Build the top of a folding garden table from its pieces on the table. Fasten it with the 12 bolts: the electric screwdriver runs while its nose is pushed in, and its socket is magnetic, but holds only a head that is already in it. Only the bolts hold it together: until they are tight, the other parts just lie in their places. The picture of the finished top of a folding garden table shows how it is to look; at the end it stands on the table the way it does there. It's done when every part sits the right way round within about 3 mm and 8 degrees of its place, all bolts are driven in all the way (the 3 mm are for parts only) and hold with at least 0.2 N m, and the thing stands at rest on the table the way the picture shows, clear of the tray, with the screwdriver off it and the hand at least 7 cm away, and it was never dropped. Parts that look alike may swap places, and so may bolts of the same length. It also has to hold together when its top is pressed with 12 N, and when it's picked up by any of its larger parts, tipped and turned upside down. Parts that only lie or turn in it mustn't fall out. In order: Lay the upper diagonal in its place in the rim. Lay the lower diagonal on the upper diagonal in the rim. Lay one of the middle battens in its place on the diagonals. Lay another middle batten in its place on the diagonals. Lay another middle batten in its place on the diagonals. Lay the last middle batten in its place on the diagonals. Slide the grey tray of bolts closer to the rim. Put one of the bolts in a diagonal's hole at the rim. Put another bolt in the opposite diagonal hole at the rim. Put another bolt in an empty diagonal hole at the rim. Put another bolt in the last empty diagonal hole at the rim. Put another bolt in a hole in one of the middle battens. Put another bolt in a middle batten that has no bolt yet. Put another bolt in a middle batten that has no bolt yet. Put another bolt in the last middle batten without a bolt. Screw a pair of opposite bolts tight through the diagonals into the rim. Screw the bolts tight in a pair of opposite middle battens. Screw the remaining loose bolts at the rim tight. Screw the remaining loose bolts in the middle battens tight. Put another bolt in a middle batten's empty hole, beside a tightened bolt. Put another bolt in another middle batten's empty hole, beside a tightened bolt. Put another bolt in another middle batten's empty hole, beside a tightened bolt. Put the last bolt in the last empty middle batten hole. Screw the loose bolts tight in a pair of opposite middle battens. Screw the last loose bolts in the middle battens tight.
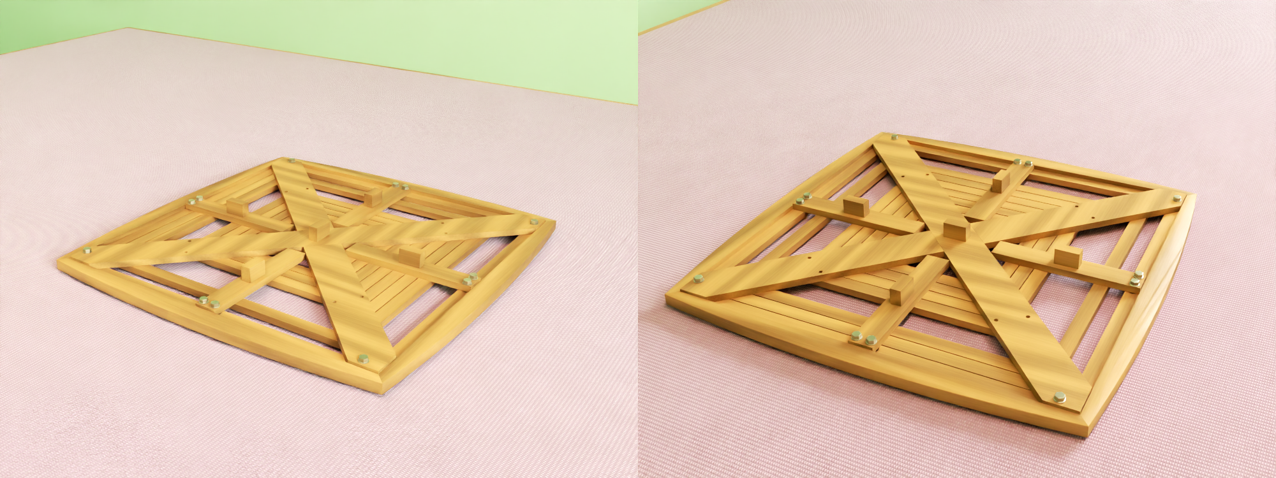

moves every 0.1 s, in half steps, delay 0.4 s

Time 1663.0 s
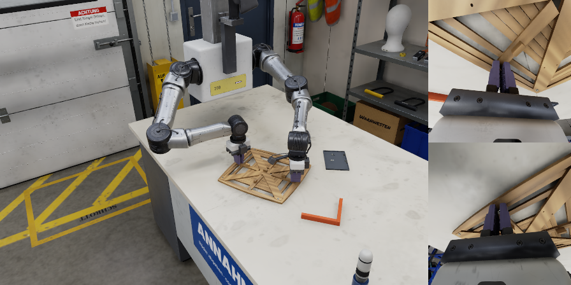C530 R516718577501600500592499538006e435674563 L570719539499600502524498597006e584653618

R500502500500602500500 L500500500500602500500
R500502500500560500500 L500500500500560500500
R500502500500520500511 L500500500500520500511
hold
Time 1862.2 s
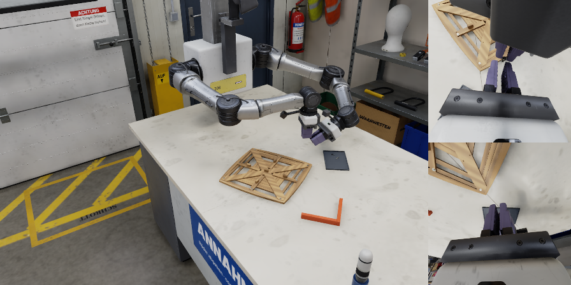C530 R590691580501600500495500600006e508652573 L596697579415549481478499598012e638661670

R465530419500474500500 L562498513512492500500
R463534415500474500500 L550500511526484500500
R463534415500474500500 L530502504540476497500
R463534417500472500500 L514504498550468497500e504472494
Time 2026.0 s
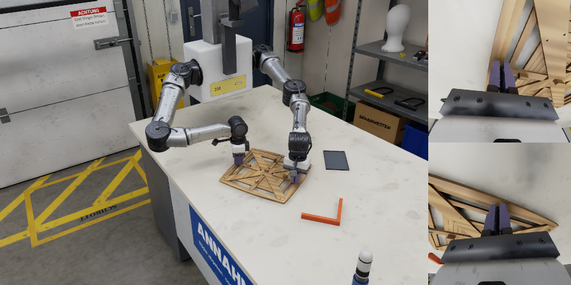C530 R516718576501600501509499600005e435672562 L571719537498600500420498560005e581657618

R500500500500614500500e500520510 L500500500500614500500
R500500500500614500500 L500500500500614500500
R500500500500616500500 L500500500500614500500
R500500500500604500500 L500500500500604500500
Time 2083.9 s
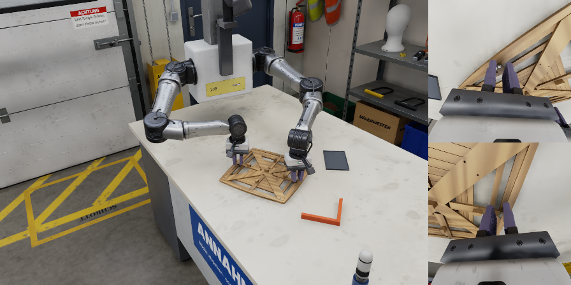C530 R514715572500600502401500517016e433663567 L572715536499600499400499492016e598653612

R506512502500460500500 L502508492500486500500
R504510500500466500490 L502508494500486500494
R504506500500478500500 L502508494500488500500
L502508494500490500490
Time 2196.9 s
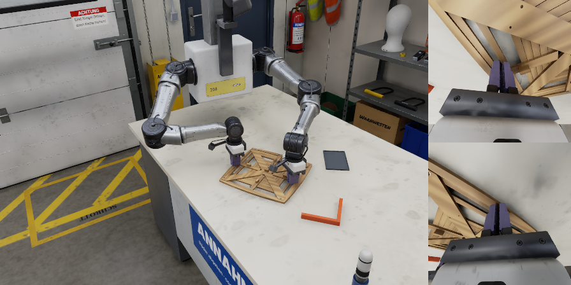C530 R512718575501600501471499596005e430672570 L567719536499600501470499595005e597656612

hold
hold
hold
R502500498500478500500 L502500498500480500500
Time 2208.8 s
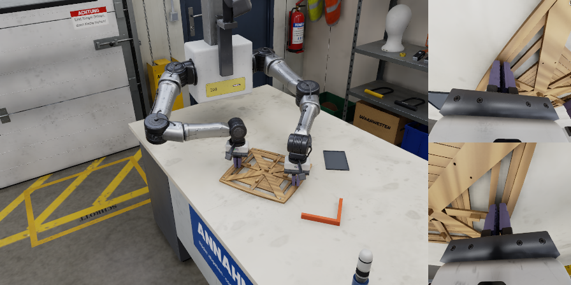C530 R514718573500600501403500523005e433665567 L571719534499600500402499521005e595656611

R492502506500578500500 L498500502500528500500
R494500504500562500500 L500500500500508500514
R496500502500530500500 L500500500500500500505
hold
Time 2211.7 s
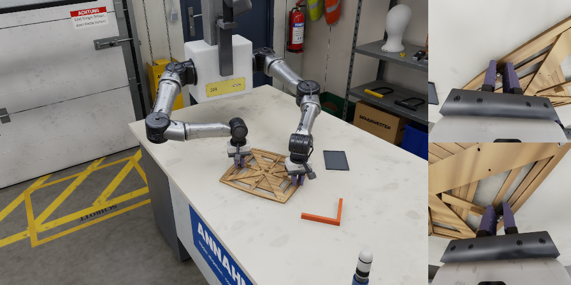C530 R515718573500600501400500491016e434664566 L572719534499600499400499490016e595656611

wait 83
R498500500500510500500 L498500500500510500500
R496502500500526500484 L496502500500522500484
R494502500500528500500 L496502500500522500500
hold
hold
hold
hold
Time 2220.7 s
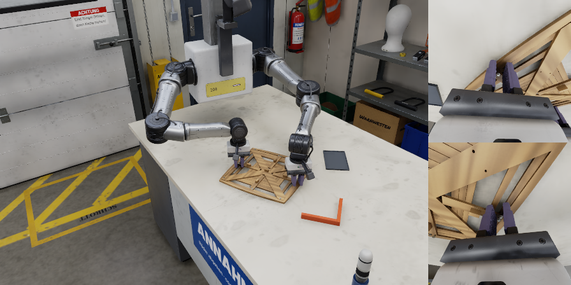C530 R515718573500600501400500500016e434664567 L572719534499600499400499498016e595656611

hold
hold
hold
hold
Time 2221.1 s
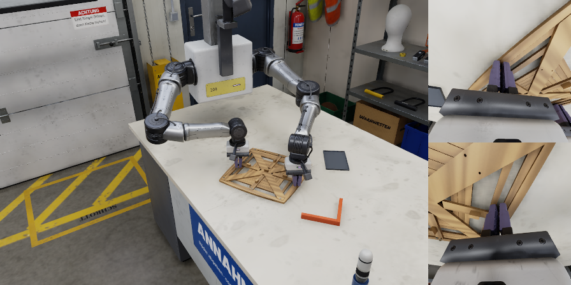C530 R515719573500600501400500506005e434665567 L572719534499600499400499503005e595656611

hold
R500504500 L502504500
R500508500 L502510500
R500514500 L502518502
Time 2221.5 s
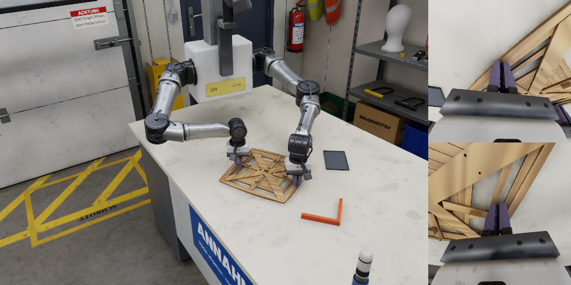C530 R515719573500600501400500506004e434665567 L572719534499600499400499503005e595656611

R500520500 L502524502
R498526502 L500530504
R498530502 L500536504
R496532502498514500500 L500538504498514498500
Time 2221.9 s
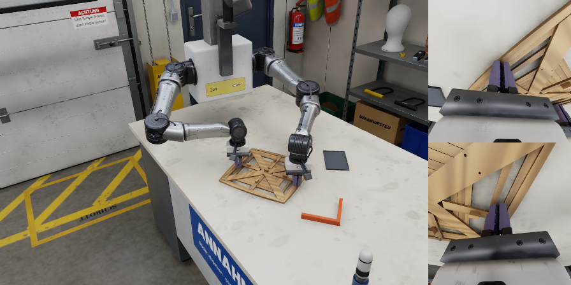C530 R515719573500600501400500506004e434665567 L572719534499600500400499503005e595656611

R494532502498534502500 L496538506496534500500
R492532504498546502500 L494538506496546500500e498514502
R492532504496550502500 L494538506496548500500
R492532504496552502500 L494538508496550500500
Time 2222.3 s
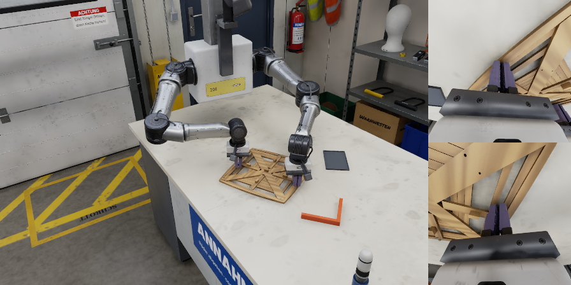C530 R515719573500600502400500506004e433665567 L572719534499600501400499503005e594657611

R492532506496552502500 L494538508496552502500
R492532506496552502500 L494538508496552502500
R492532508498552502500 L496538510496550502500
R494532508498540502500 L496538510498538502500
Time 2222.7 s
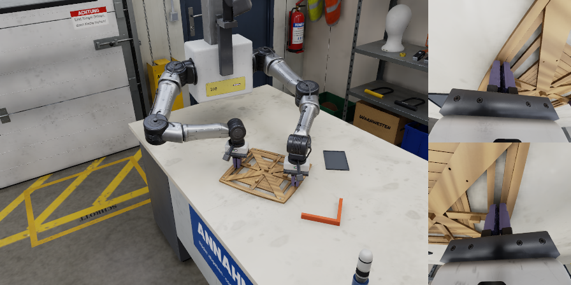C530 R514719573501600503406500534004e432667568 L570719534499600501405499531005e594656611

R496532506498520504500 L500538508498520502500
R498528504 L500532506
R500520504 L502524506
R500510502 L502514504
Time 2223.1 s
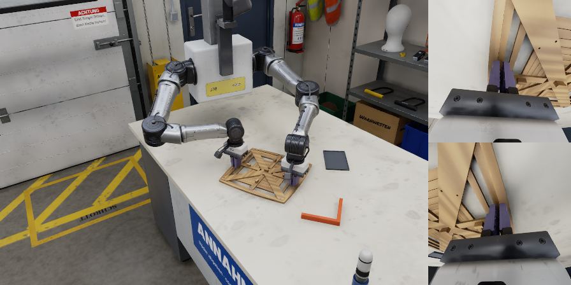C530 R513719573502600503424500565005e430669569 L569719534500600501422499563005e594656611

R500502502496502502514 L502504504498500502515
R500500502496502502512 L502500502498500502512e506492502
Re504490496
hold
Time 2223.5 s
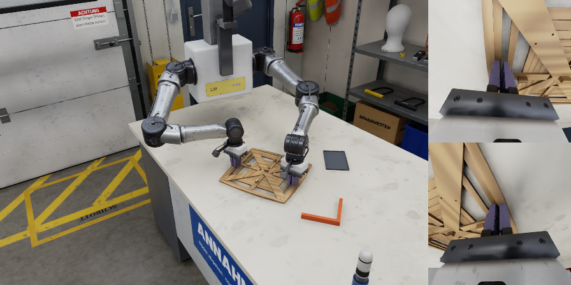C530 R513719574502600503430499571005e430670569 L568719534500600501428499569005e594657611

R500500500
hold
hold
hold
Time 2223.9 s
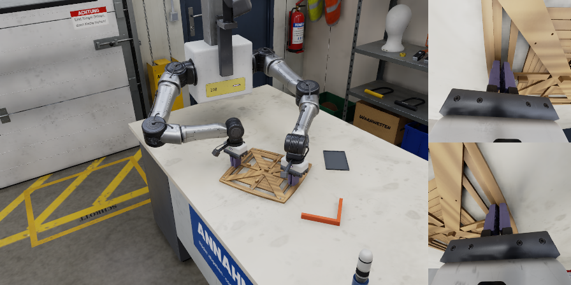C530 R513719574501600501430500572005e431669568 L568719535499600501428499569005e595656611

hold
R502500500 L500500500
R502498500 L500498500
R500498500
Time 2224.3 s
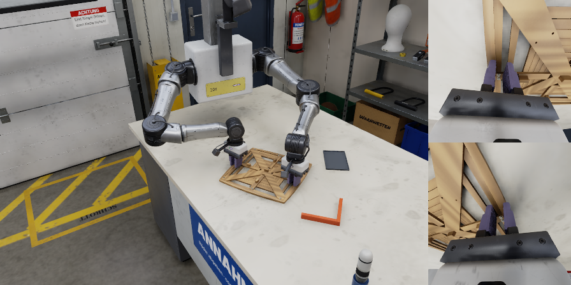C530 R513718574501600501430500572017e431668568 L569719535499600500428499569017e595655611

hold
L500500500
hold
hold
hold
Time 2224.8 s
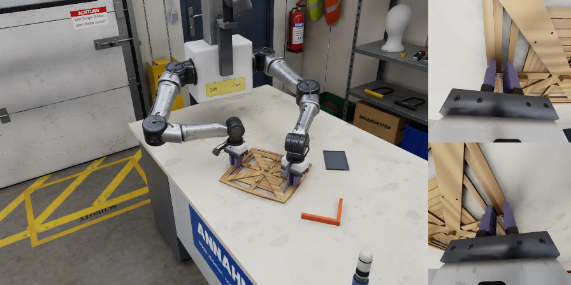C530 R513718574501600501430500572017e431668568 L569719535499600500428499569017e595655611

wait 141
L500498500
L500492500
R500498500 L500484502
R500492500 L502474504
R500484498 L508464510
R502476494 L518456524
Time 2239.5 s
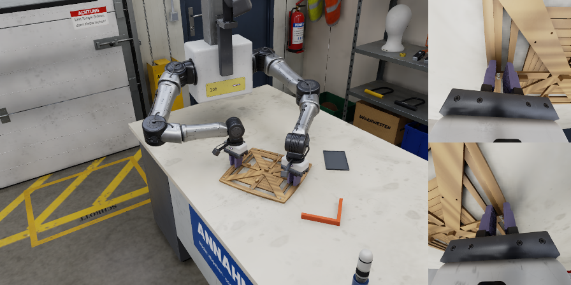C530 R513718574501600501430500572017e431668568 L569718535499600500428499569017e595655611

R506474482500498500497 L529456542
R513476462500496500507 L541458557
R519482440502494500500 L547464567e579472553
R525488420500492500500 L553472573
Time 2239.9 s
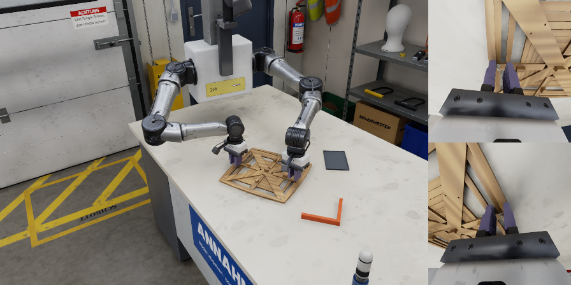C530 R513716574501600501430500572017e431667568 L570712536499600500428499569017e598652612

R527492408500490500500 L555480575
R527494408500490500500 L555484577
R527494410498490500500 L553482579
R529494412498490500500 L553482577e559482573
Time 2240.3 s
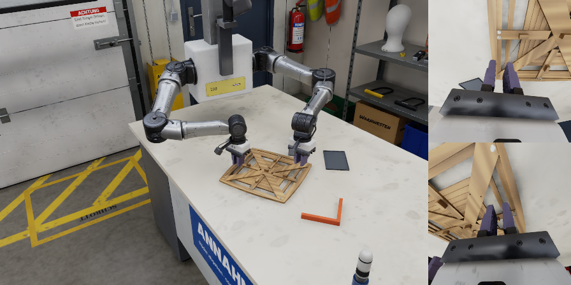C530 R516711563501600502428499569014e433663567 L579703549499600500428499569017e613646621

R525500422500492500500e548494497 L553482575
R517510442498494500500 L555482575e551486577
R509522466498496500500 L553486577
R504526488 L549482573
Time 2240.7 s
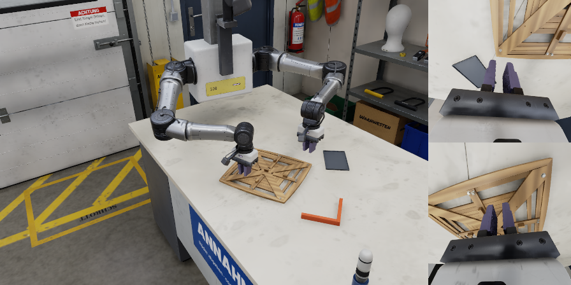C530 R521710543500600502423499563014e441660565 L591699566499600500428499569017e629644636

R500530498 L545488563
R500522500 L533492544
R500512500 L518494526
hold
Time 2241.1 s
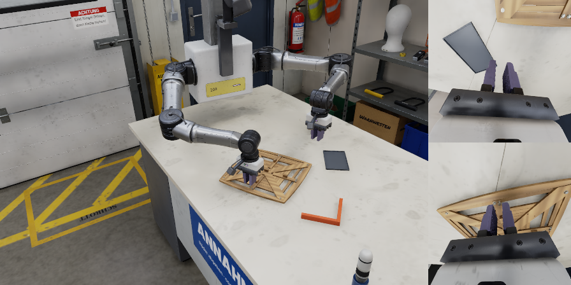C530 R525712532500600502420499560014e450660565 L603695583499600500428499569017e641640653

L502500502
hold
R500502500
hold
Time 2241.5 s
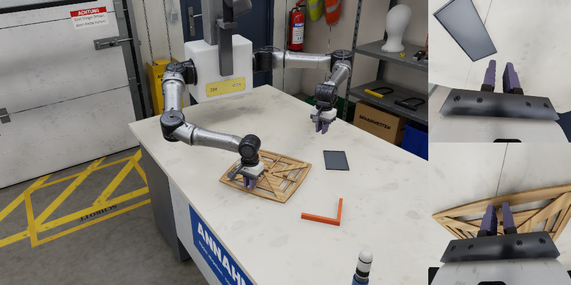C530 R525716532500600501420499560014e451662565 L609693591499600500428499569017e646640664

R500500500
hold
hold
hold
hold
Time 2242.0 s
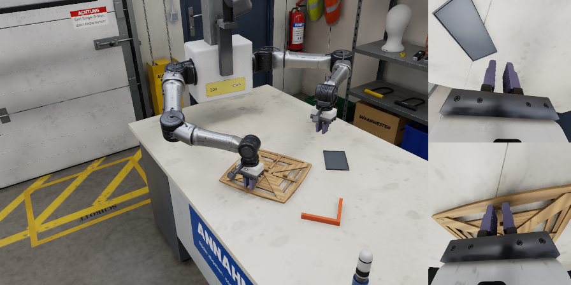C530 R525716532500600501420499560014e451662565 L609693591499600500428499569017e646640664

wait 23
R500500500500518500500
R500502500500548500500
R500504500500574500500 L492502498500496500497
R500502500500590500500 L480506498500488500507
R498502500500592500503 L458514495500476500500
R498502500500584500500 L434524491500460500500e485506462
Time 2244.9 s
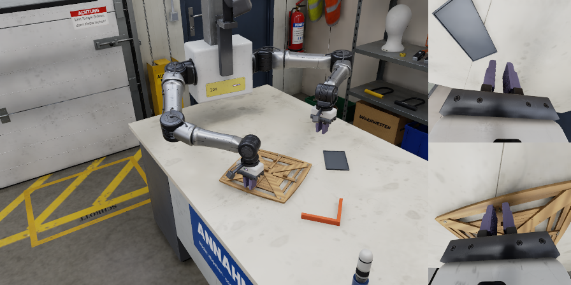C530 R525716532501600501427499568014e451662565 L609693591499600500428499569017e646640664

R498502500500562500492 L416532489500450500500
R500502498500528500500 L410534489500446500500
L406534491500444500500e469518440
Re498506498 L406530489498444500500
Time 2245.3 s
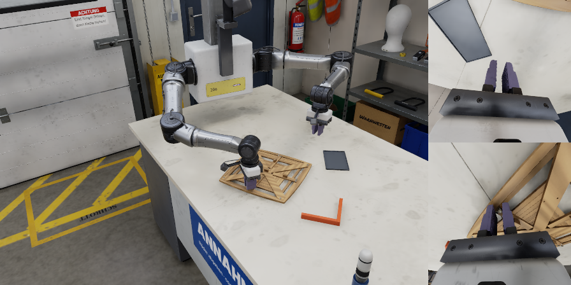C530 R525717532501600501484499599015e450664566 L602696590499600500419499558014e645641662

R500500500 L410532489498446502500e461522439
R500502500 L412532491500446502500
R500504502500524500500 L426528493500454500500
R500504502500564500500 L446532495500468500500
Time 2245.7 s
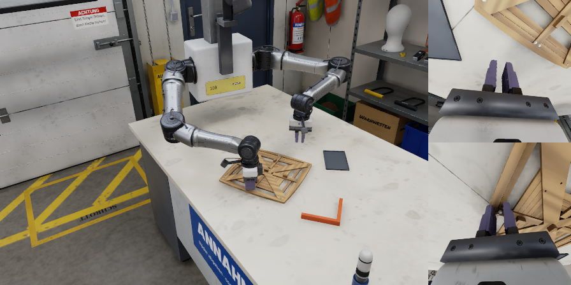C530 R525717531501600501504499600013e451664566 L583703589500600500402500521014e639644649

R500504502500592500500 L468532496500480500500
R500504502500602500500 L486532500
R500504502500602500500 L496528500500498502500
R500504502500602500500 L500520500
